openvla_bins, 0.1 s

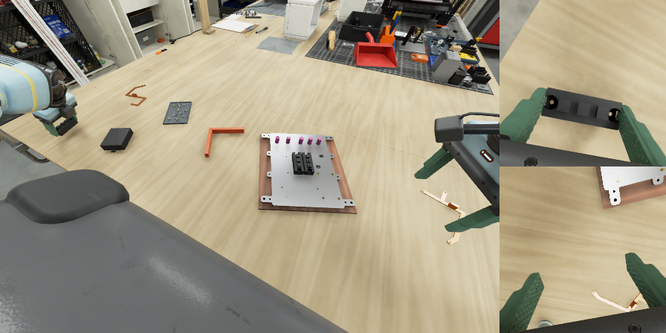R 326 53 321, 0 61 79, 6 -79 61, 91. L -677 -152 680, -46 47 76, 22 -77 60, 76. Base. Head 28 52. Camera 486, 0 -61 -79

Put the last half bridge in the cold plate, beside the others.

128 128 128 128 128 128 210 128 125 124 128 128 128 156 128 128 128 128 128
